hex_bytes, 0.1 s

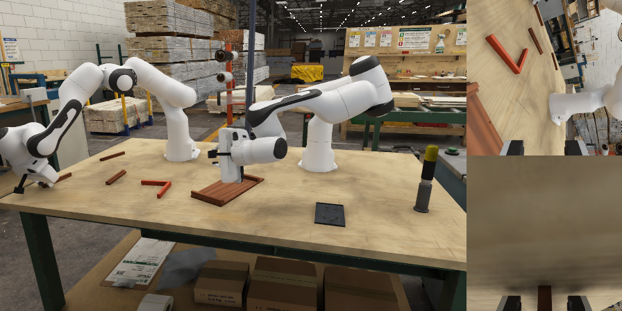R -817 520 1244, 16 89 44, -94 0 34, 40. L -73 373 1120, -79 27 55, -5 -92 39, 36. Camera 538, -1 31 95, 100 2 0

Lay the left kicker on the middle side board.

8027FE7FF8008007FF7F07E98537EF72681F6F08E1
